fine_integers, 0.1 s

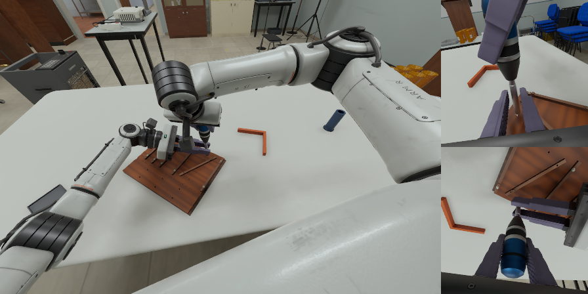R 506 -103 161, 48 -27 -84, 48 88 0, 37. L 495 -98 65, -27 -90 -34, -96 29 0, 22. Base. Head -20 50. Camera 142 -26 499, 60 -22 -77, -34 -94 0
50593,-10295,16115,6407,24918,-1937,3743,49510,-9797,6461,12009,-16155,8485,2206,0,0,0,-3480,8743

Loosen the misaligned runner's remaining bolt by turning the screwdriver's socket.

50687,-10330,16415,6380,24934,-1941,2744,49496,-9775,6468,12009,-16155,8482,2206,2,7,0,-3478,8744
